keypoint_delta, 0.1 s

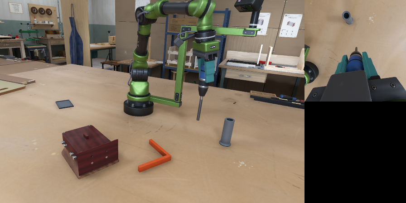R 196 153 685, 19 98 5, 24 1 -97, 36. Camera 450, 2 35 94, 100 -5 0

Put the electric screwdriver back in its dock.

R556501520501500493506500515
